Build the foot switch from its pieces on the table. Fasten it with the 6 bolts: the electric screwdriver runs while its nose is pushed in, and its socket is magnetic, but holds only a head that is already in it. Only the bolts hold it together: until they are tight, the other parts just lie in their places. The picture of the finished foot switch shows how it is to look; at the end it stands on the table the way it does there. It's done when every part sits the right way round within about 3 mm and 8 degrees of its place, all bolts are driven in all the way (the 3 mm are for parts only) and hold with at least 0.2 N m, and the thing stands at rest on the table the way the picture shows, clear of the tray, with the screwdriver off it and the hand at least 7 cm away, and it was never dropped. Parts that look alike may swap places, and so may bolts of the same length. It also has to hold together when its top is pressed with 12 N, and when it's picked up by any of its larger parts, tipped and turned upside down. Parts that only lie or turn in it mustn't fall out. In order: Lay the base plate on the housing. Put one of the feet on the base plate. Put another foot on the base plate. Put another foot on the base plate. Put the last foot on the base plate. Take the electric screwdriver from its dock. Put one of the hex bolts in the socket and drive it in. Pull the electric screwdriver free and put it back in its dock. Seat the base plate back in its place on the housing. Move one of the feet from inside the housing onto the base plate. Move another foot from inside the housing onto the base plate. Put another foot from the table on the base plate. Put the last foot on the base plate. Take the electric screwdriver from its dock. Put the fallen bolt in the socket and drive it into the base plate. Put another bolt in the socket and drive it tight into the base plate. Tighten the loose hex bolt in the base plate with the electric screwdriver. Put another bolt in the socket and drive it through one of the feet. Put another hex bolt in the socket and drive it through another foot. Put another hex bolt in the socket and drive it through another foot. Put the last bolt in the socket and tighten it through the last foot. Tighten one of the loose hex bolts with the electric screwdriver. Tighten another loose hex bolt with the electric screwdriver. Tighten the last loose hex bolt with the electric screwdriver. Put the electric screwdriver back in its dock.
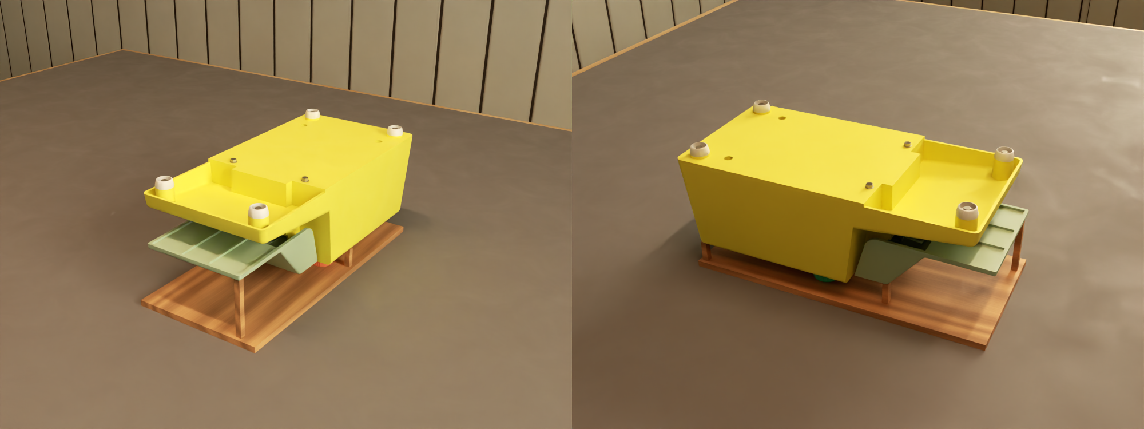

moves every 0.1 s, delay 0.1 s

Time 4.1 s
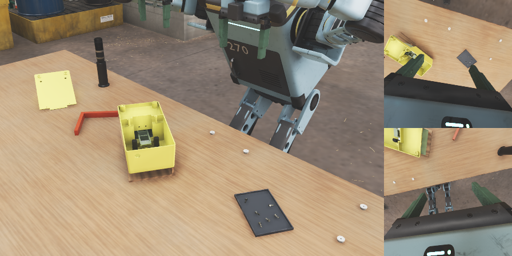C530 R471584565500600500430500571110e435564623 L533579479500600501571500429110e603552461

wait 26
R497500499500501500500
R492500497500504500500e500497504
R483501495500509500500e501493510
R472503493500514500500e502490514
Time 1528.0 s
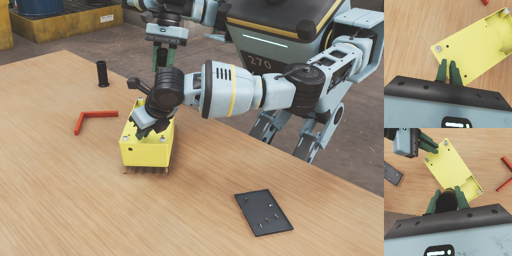C530 R480602502485594469411501546032e454567587 L468633466461583540571500570009e566592453

hold
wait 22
R500502500 L500501500
R501504500 L500504500
R501505500 L500506500
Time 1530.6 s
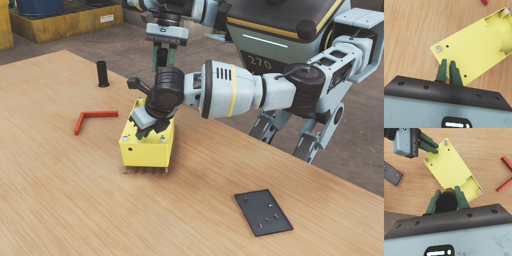C530 R480603502485594469411501546032e454567587 L468633466461583540571500570009e566592453

R500505499 L500507500
R500506499 L500507500
L500506500
R500505500 L500508499500500500500
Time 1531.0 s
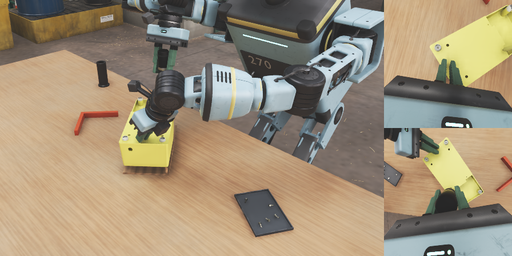C530 R481603502484594469411500546032e454567586 L468635466460583540571500570009e566593453

hold
R499506499
hold
hold
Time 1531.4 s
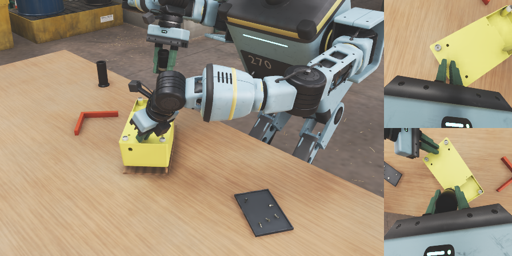C530 R481604502484594469411500546032e454568586 L468635466460582540571500570009e566594452

hold
hold
R499506500
hold
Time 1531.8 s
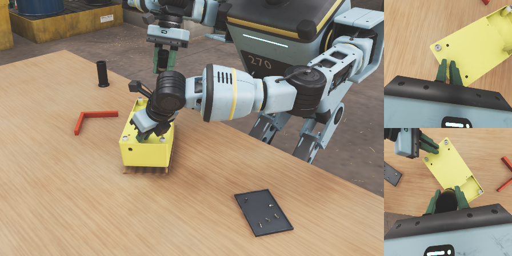C530 R481604502484594469411500546032e454568586 L468635466460582540571500570009e566594452

hold
hold
hold
hold
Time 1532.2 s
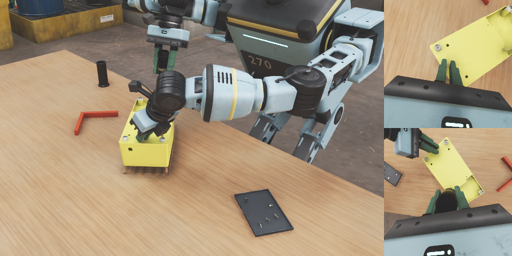C530 R481604503484594469411500546032e454568587 L468635466460582540571500570009e566594452

Re497530489 Le498511502
hold
R499504499
R499499499
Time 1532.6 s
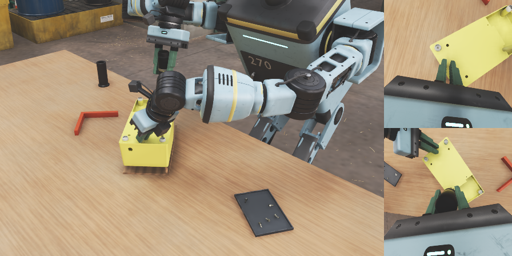C530 R481604502484594469411500546032e453575584 L468635466460582540571500570009e566596453

R500497499
R499494499
R499490499
R500485500
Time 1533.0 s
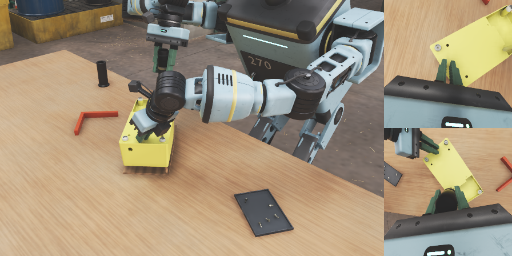C530 R480602502484594469411500546032e453574583 L468635466460582540571500570009e566596453

R500489500
hold
hold
hold
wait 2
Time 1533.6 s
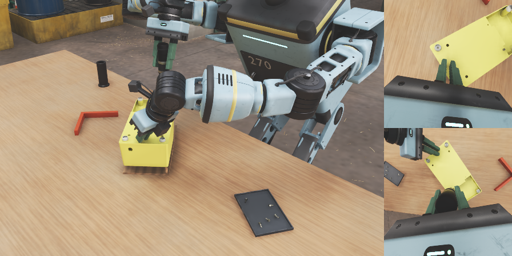C530 R480599502484594469411500546032e454572583 L468635466460582540571500570009e566596453

hold
hold
hold
hold
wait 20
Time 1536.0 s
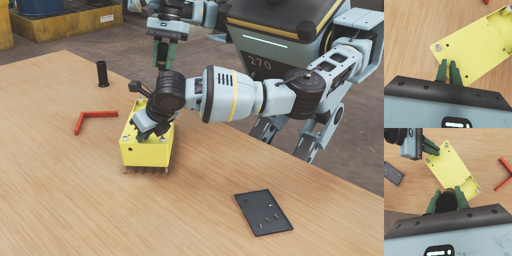C530 R480599502484594469411500546032e454572583 L468635466460582540571500570009e566596453

hold
hold
hold
hold
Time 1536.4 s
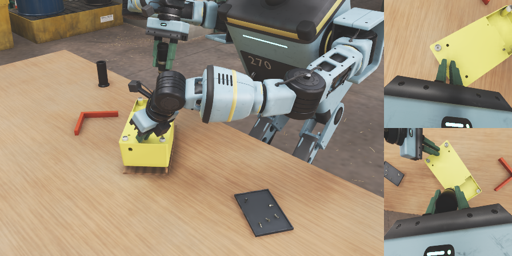C530 R480599502484594469411500546032e454572583 L468635466460582540571500570009e566596453

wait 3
L500507500
L500504500
R500499500 L503501498499501499500
L509496493497502499500
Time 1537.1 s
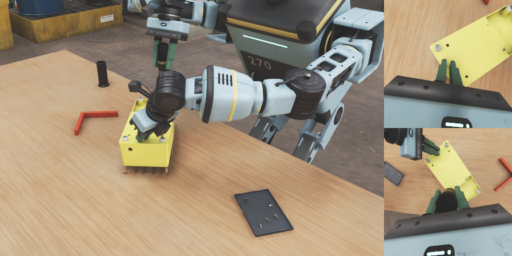C530 R480599502484594469411500546032e454572583 L468635466460582540571500570009e566596453

L517492487495503498500
L524490482494505498500
L531493477493507498500
L538497472491509498500
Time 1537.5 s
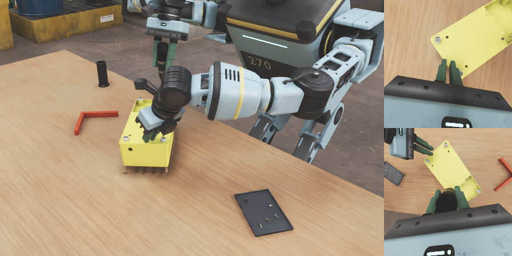C530 R480598502484594469411500546032e454572583 L474632461464586537574503567009e571593448

L541501470490510497500
L542504469490510496500
L543507470491510496500
L543509469491510496500
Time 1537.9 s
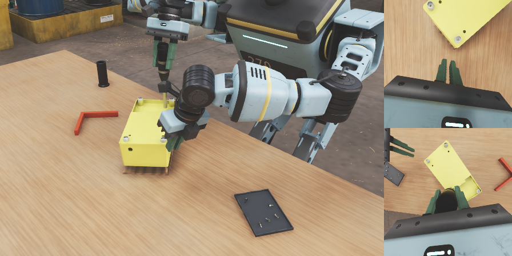C530 R480598502484594469411500546032e454572583 L491632448472592529583509555009e583591440

L542511469491510496500
L542512470491510495500
L541513471492511495500
L541515471492511495500
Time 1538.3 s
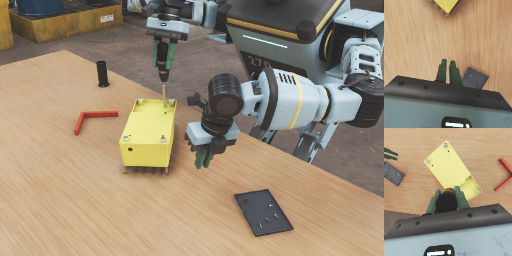C530 R480598502484594469411500546032e454572583 L510637435481596519591510540009e596591435

L540517471492510494500e525499494
L539518471492510494500
R500499500 L537519472493511495500
L535522474494510495500
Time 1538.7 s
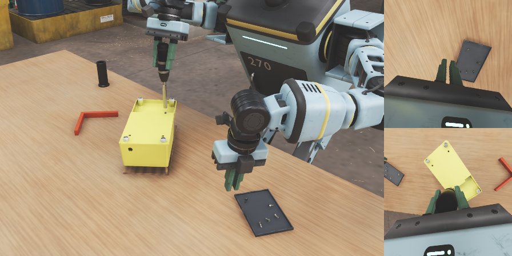C530 R480599502484594470411500546032e454573583 L527644422491599510597507524009e608592432

L531523477494508495500
L524521483495507495500
L516517489497505497500
L509512494498503498500
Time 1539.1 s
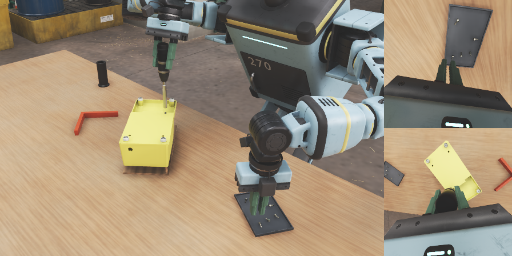C530 R480598502484594469411500546032e454572583 L540653413498600502599501510009e615594431

L504507498
hold
hold
hold
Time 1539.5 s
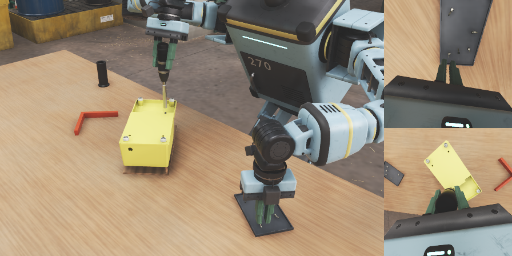C530 R480599502484594469411500546032e454573583 L543657411500600501600500508009e617595432

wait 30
L500503500500499500500
L500507500500498500500
L500511501500497500500
L500512502500497500500
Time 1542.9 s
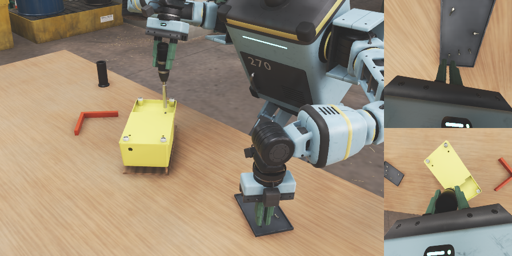C530 R480599502484594469411500546032e454573583 L543659411500600501600500510009e616596432

L500511501
L500509500500499500500
L500506500
hold
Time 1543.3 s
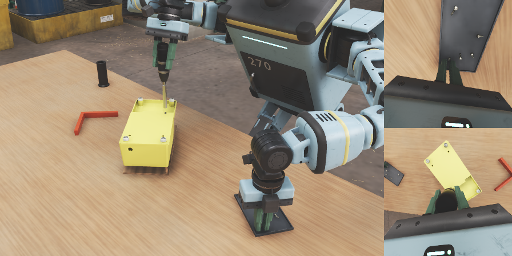C530 R480599502484594469411500546032e454573583 L543663411500600501599499512009e616598432

L500501500
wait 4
L500501500500500500497
hold
hold
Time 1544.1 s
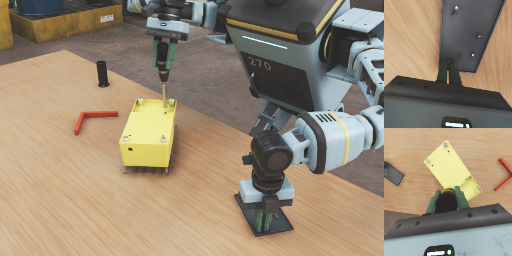C530 R480599502484594469411500546032e454573583 L542663411500600500599500513002e616598432

hold
hold
hold
hold
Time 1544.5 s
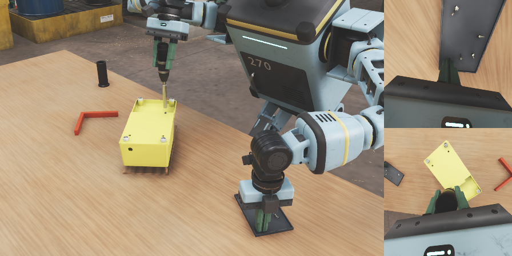C530 R480599502484594469411500546032e454573583 L542663411500600500599500513002e616598432

hold
hold
hold
hold
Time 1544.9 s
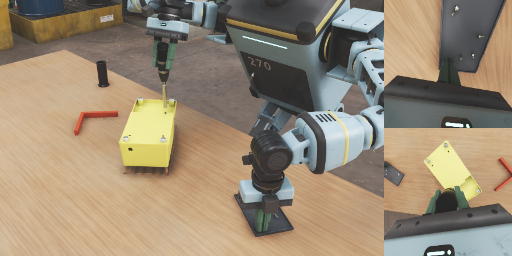C530 R480599502484594469411500546032e454573583 L542663411500600500599500513002e616598432

hold
hold
hold
hold
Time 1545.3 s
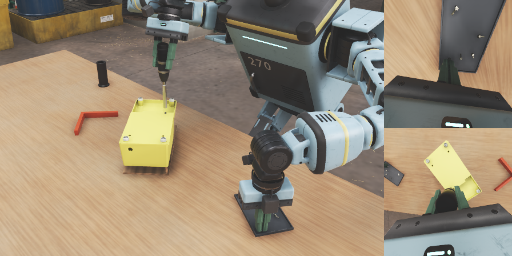C530 R480599502484594469411500546032e454573583 L542663411500600500599500513002e616598432

hold
hold
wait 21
R501499499 L501500500
R503497497498500498500 L501498500
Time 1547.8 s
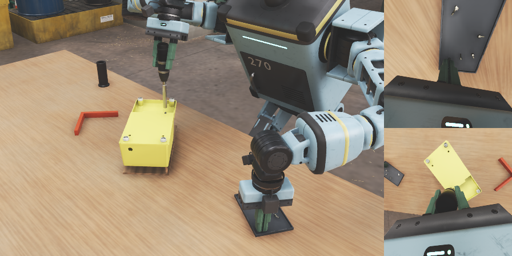C530 R480599502484594469411500546032e454573583 L542663411500600500599500513003e616598432

R506494493496501496500 L500494501501499500500
R510491488493502494500 L499486505502497502500
R516490482490503491500 L498480510504494504500
R521490477487503488500 L498475517507490506500e512490499
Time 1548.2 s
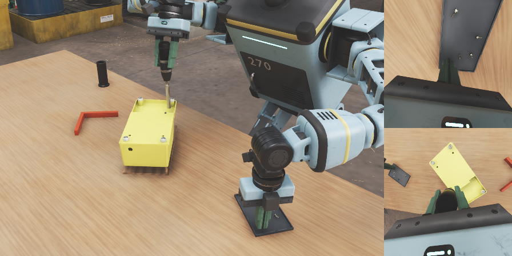C530 R483596499489593464412508547032e454573582 L542660412499600502599501514003e617597432

R525492473485503486500 L498471524510486507500
R527497472484503484500 L496469531513483509500
R527504472485503483500 L495472537515482509500
R525510473486503483500e499525496 L493475540517481508500
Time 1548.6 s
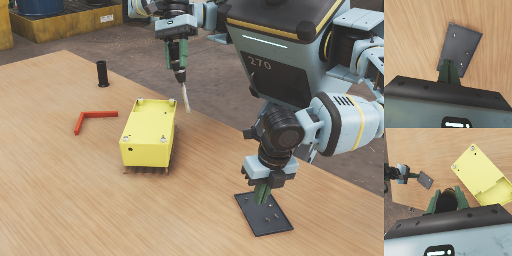C530 R493594488505584445419535547032e454578579 L541648422487598514594507534003e624594431

R524515474486503483500 L491477542517482508500
R523517476487502484500 L488480542517483507500
R521517479489501486500 L486483539516485506500e506500501
R517517484492501489500 L486488532513489504500
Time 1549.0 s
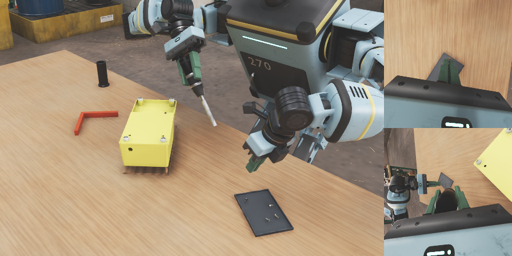C530 R503599476521567429433562540032e454590577 L537638440470590531580506560003e630595432

R512514488495501493500 L488490523509492503500
R508510492498500497500 L492495514506496502500
R505505496499500499500 L495497507503498501500
R502502499
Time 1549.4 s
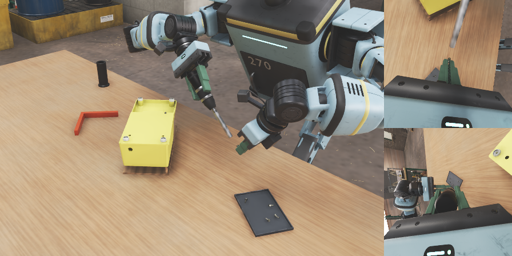C530 R509605471527559424441573535032e456599574 L532634451461583539571500570003e631595432

hold
hold
hold
hold
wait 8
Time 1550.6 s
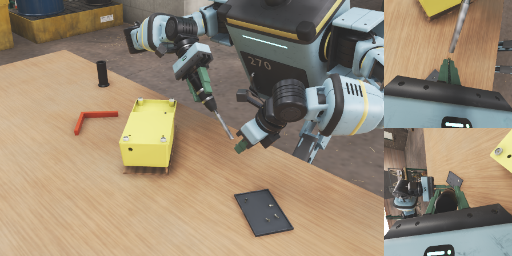C530 R509606470527559424441573535032e456599574 L532634451461583540571499571003e630595432

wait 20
R500500500
R502501499
R503503497
R504505496
R505505496
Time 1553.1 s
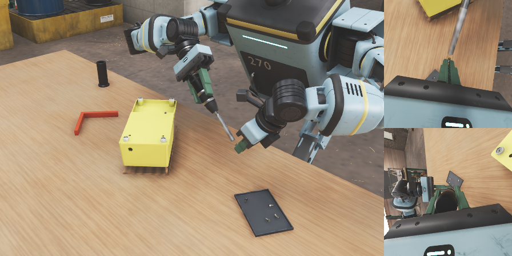C530 R510607469527558424441573535032e456600574 L532634451461583540571499571003e630595432

R504504497 L500499500
R503503498
R502503498
R503503497
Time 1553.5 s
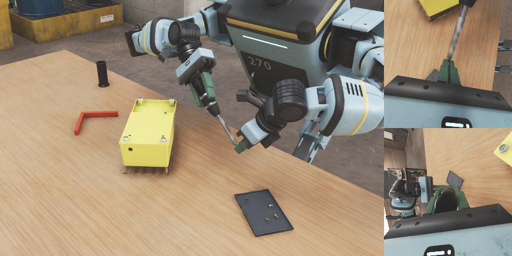C530 R512609468527558424441573534032e457601572 L532634451461583540571499571003e630595432

R503503497
R504503497
R504503497
R504503497
